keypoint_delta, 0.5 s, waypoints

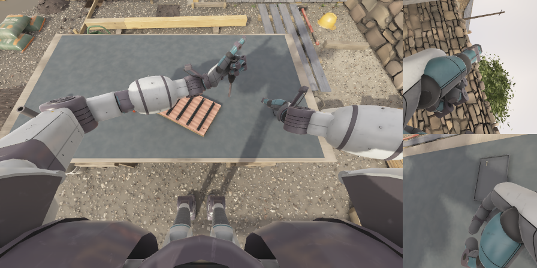R 319 603 425, -52 48 71, 79 58 19, 0, tips 24 44 133, 27 73 135, 8 54 92. L 179 389 422, 74 -45 -50, -55 3 -83, 0, tips 84 -118 98, 31 -44 81, 7 -42 72. Base. Head 0 68. Camera 726, 0 93 38, 100 0 0

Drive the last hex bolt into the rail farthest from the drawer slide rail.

R524484519582555505579554482t500501500i500500500m500500500 L466522501521518513517517515t499500500i500498495m500496498 B500500500
